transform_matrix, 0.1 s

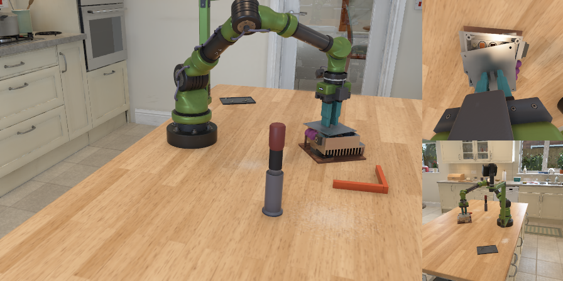R 435 55 95, 0 0 -100, -72 -70 1, 22. Camera 464 -1164 485, -30 88 -36, 95 32 0
matrix: 0.698 -0.716 -0.005 0.435 -0.716 -0.698 -0.004 0.055 -0.001 0.006 -1.000 0.095; gripper: 0.022

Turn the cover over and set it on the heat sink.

matrix: 0.699 -0.716 -0.004 0.435 -0.716 -0.699 -0.002 0.055 -0.001 0.005 -1.000 0.091
